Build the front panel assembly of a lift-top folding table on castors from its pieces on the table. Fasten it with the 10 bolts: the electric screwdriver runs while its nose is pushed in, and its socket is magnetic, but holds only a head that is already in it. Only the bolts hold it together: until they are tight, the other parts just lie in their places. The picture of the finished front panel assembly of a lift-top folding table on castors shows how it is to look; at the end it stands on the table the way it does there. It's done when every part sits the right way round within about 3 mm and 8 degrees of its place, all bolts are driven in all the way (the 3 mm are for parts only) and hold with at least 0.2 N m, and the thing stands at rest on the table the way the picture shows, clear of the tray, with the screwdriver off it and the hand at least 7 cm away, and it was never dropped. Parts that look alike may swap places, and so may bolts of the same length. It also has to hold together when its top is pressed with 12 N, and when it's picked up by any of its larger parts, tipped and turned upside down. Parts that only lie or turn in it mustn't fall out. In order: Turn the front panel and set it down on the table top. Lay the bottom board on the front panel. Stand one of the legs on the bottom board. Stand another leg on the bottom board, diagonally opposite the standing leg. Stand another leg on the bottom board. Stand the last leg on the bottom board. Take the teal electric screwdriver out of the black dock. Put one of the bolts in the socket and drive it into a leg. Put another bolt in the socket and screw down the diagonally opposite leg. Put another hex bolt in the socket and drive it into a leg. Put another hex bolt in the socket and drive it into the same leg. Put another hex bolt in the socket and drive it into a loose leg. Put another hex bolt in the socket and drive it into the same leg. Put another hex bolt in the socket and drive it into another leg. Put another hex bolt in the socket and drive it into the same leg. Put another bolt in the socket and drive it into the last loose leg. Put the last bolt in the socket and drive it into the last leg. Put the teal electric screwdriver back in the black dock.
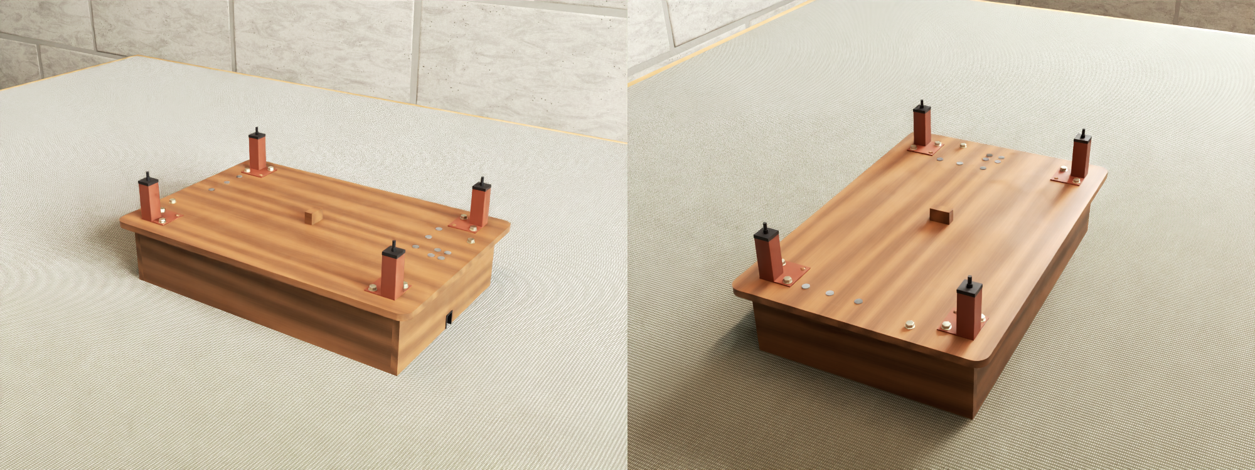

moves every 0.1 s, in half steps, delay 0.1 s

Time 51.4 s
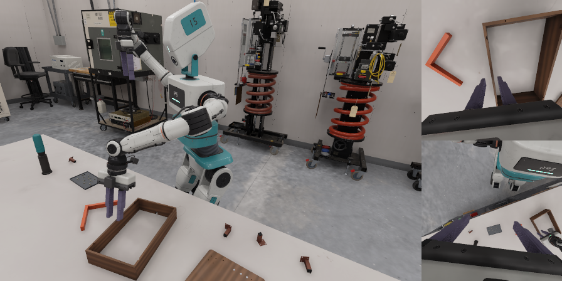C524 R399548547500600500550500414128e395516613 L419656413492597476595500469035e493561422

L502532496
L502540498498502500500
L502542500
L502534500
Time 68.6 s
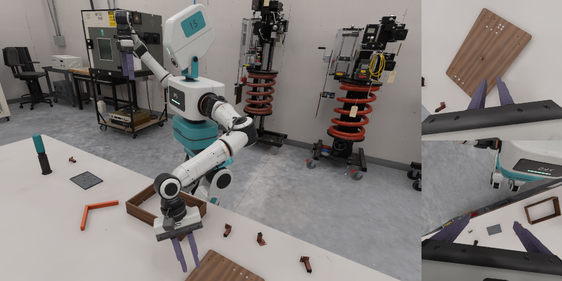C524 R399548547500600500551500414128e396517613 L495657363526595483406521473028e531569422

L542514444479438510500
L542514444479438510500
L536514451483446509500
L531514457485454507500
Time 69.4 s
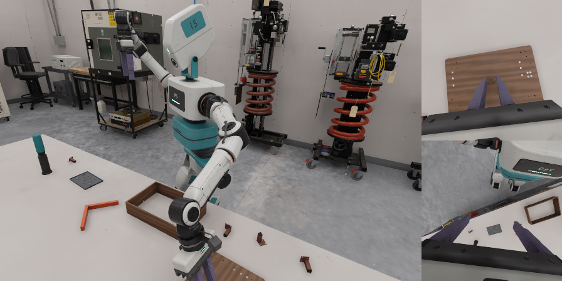C524 R399548547500600500550500414128e396517613 L509662345528594482446500416028e524573420

hold
hold
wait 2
Re510490505
hold
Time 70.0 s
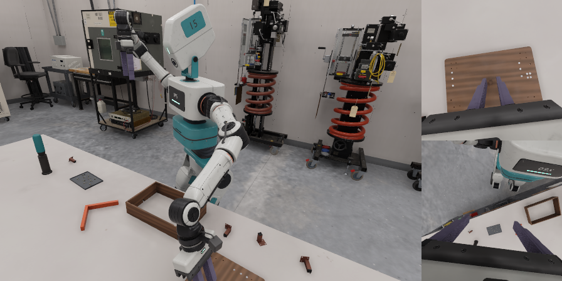C524 R399548547500600500551500414128e396517613 L509662345528594481446499416028e524573420

hold
hold
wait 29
L500502500
L502508504
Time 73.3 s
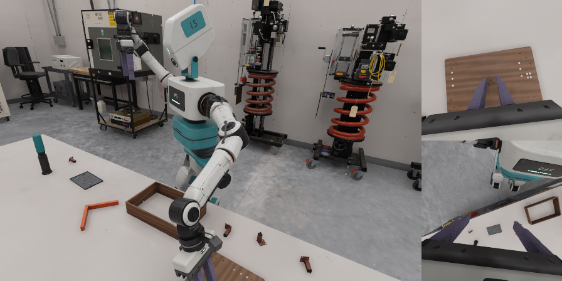C524 R399548547500600500551500414128e398516613 L509662345528594481446499416028e524573420

L502516506498502500500
L504526506
L502530506
L500524504500500498500
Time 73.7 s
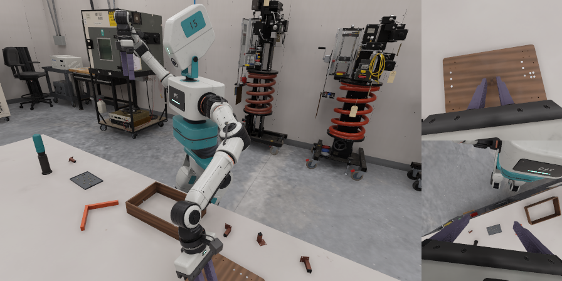C524 R399548547500600500551500414128e398516613 L510666346528594480445499416028e525574420

L500512502
L500504500
hold
hold
L500502500500500502472
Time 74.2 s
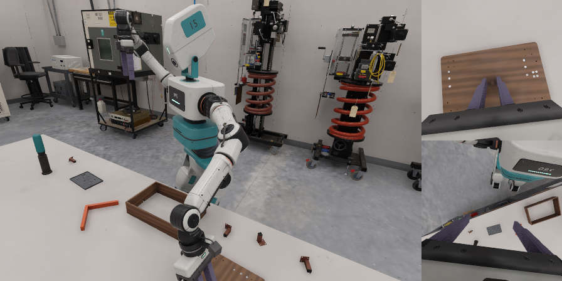C524 R399548547500600500551500414128e398516613 L509669347529594480445499416028e524575420

hold
L500502500500500500500
hold
hold
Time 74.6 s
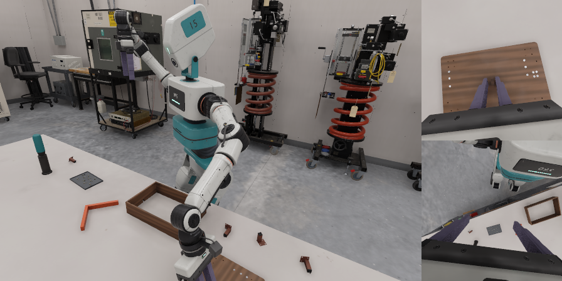C524 R399548547500600500551500414128e398516613 L510669347529594480445499416012e524575420

L502502500
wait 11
L502500500
L502494500
L502482500
L498466498
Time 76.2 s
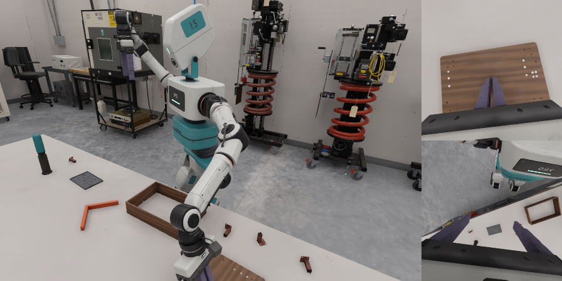C524 R399548547500600500551500414128e398516613 L510668347529594480445499416007e524575420

L496448498
L498434498
L500430500
L500434502
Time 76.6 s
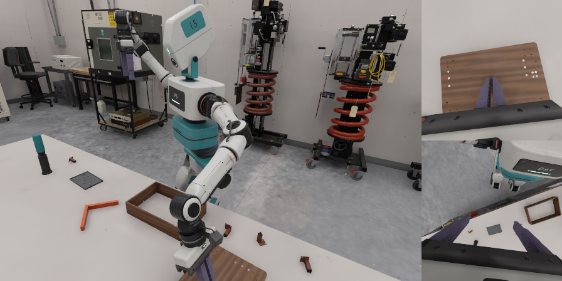C524 R399548547500600500551500414128e398516613 L509658346528594480445499417007e528572421

L500446502
L500462500
L500478500
hold
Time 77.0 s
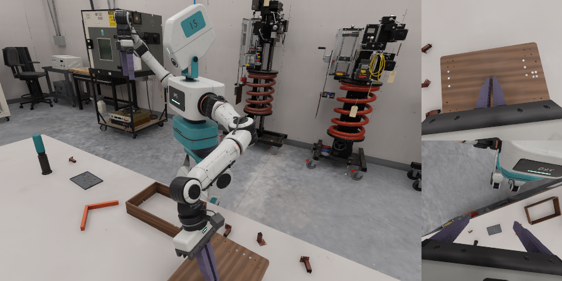C524 R399548547500600500551500414128e398516613 L509646347528594480445499417007e531569422

hold
hold
L500498500
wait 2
R500500498 L504498502 B500500506
R501500490500496500500 L522498502500496500500 B500500517
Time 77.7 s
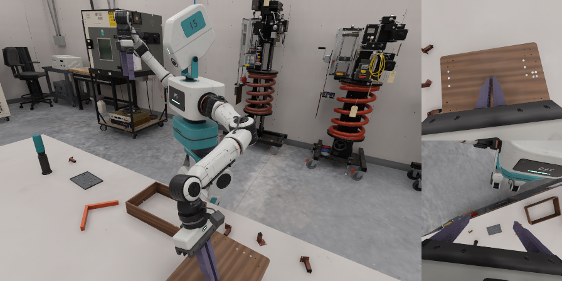C524 R399548547500600500551500414128e398516613 L509645346529594480445499417007e531569422

R504500478500492500500 L551500506500492500500 B500500532
R507500467500490500500 L575500510500490500500 B500500545
R509500463500490500500 L582500515500490500500 B500500556
R509500467500490500500 L574500518500490500500 B500500564
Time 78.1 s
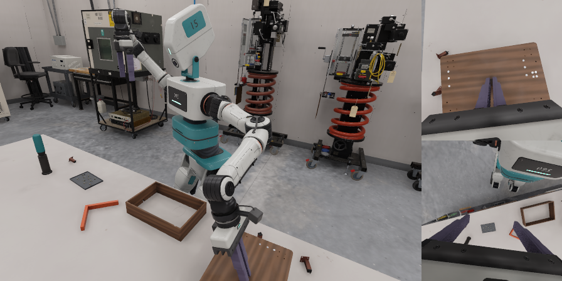C524 R402548531501600500564500423128e391516594 L544645352532594485460499408007e558571432

R510500473500490500500 L562498519500490500500 B500500570
R508500481 L546498518500492500500 B500500572
R505500490498496502500 L525498514 B500500571
R500500498498498500500 B500500567
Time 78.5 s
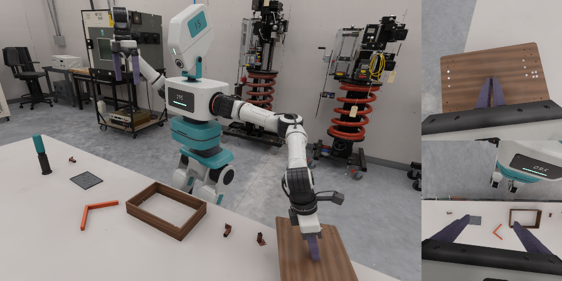C524 R412548508500600501582500443128e387515567 L598646374534594494486499401007e588572455

R496500504500502500500 L490496495 B500500560
R491500511500504500500e497498514 L472498482500504498500 B500500550
R486500519500506500500 L457498469500508498500 B500500539
R480500526500510500500 L447498460500510500500 B500500525
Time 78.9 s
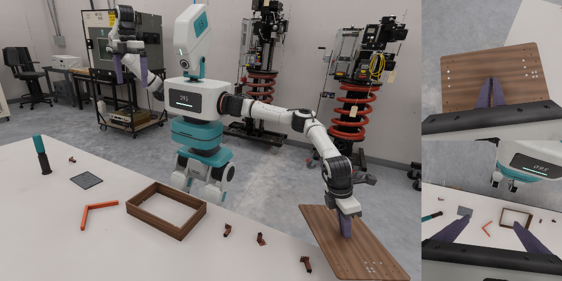C524 R420548496500600501590500457128e386515554 L623645391535594499501498400007e600572467

R476502528500512500500 L438496451500510500500 B500500511
R474500528500512498500 L433496447500512500500
R478500526500508498500 L442498459500510498500e467488463
R487500517500506500500 L464498475500506500500
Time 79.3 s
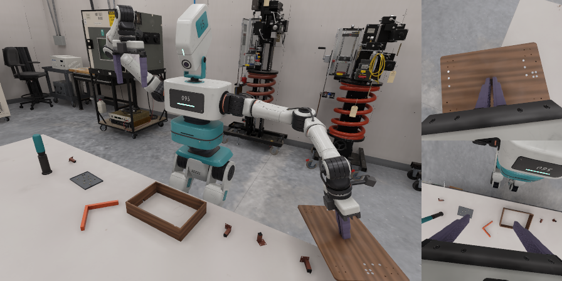C524 R418548498500600500588500453128e382516555 L618645387535594498498499400007e597570463

R497500508 L485498489
L496500496
hold
hold
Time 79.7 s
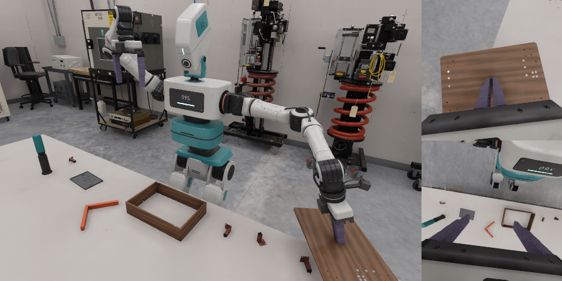C524 R416548501500600500587500451128e380516557 L613645384534594497495499400007e594569460

hold
hold
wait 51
L496498500
L488498499500504500500
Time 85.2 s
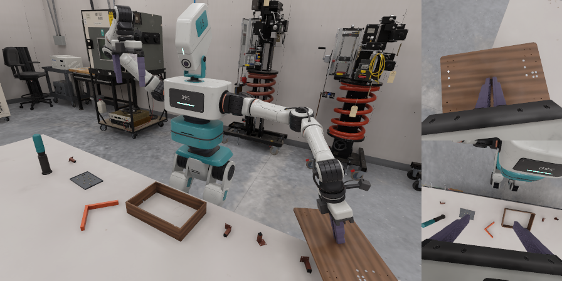C524 R416548501500600500587500451128e381516557 L612645384535594497495499400007e594569460

L474498500500508500500
L458500501500514500500
L444500503500520500500
L430500504500524500500
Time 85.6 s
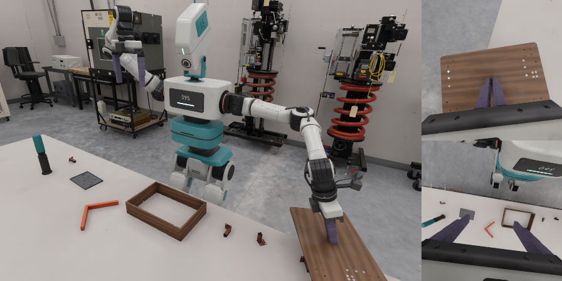C524 R416548501500600500587500451128e381516557 L605646384534594494487499401007e594569460

L420500503500526500500
L416500505500528500500
L416502507502528500500
L417502511502528502500
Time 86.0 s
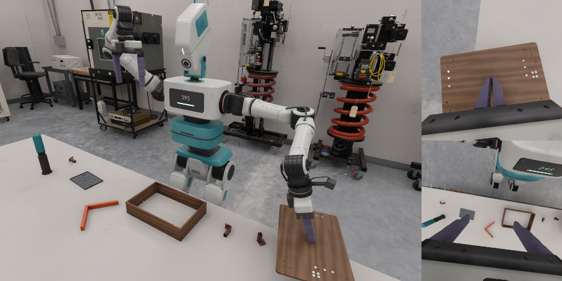C524 R416548501500600500587500451128e381516557 L588646385533593487467499406007e595569461

L415502513500528502500
L417500513500530500500
L419498513502530500500
L419500515502528500500e487490487
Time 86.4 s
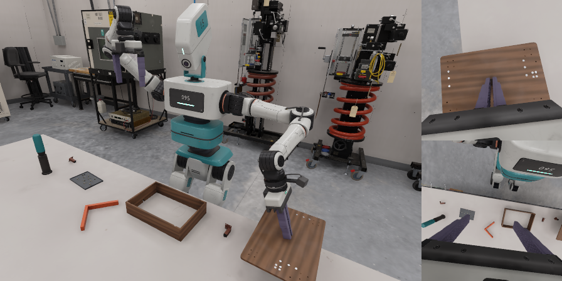C524 R416548501500600500587500451128e381516557 L569646387529594480446499416007e594569460

L419500519500530502500
L418500523500530502500
L418502525500530500500
L420502523500530500500
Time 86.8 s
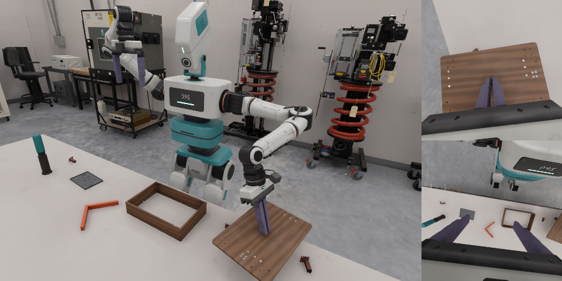C524 R416549501500600500587500451128e380515557 L551647392524594474429499430007e592568458

L424502522502530500500e478492482
Re504506500 L424502526502530500500
L422502528500530500500e476494482
L420502531500530500500
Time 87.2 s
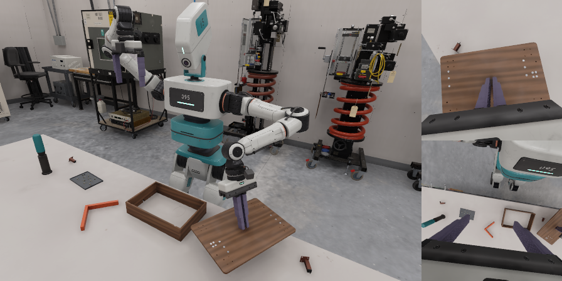C524 R416549501500600500587500451128e380516557 L534648398518594470415500448007e587567454

L418498531500530502500
L422502532500530502500
L422500528500530500500e464492479
L422500530502530500500
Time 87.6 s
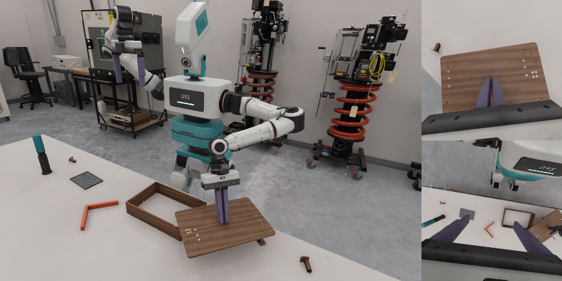C524 R416548501500600500587500451128e380515557 L517648404510594467405499469007e581566449

L420500533502530500500
L420502533500530500500
L425504534500532500500
L427502536500532502500e459494483
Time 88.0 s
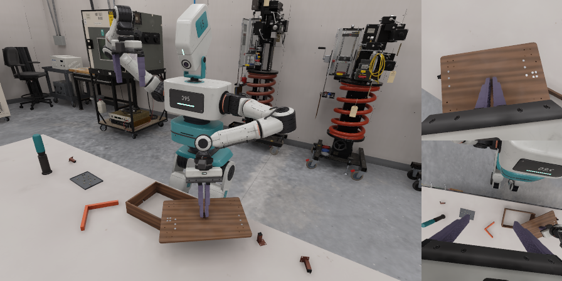C524 R416548501500600500587500451128e381517557 L499649412503594466400500492007e571565444

L427500538500530502500
L427500542500530500500
L427502544500530500500
L427500544500530502500e449496488
